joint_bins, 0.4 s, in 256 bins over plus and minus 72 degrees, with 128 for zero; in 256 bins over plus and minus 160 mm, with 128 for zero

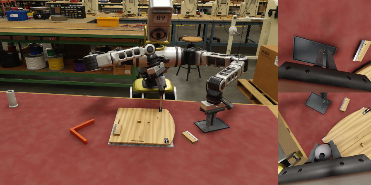R joints 99 28 -75 127 -89 81 -138, 322 14 156, 21 37 -90, 87 -50 0, 33. L joints 97 44 -99 90 -85 86 -114, 492 227 36, 0 0 -100, 36 -93 0, 11. Torso joints 249. Base. Camera 1408 -137 628, -91 2 -42, 2 100 0

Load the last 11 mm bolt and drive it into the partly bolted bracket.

128 128 128 129 128 128 128 54 128 128 128 128 128 128 128 48 128 128 128 128
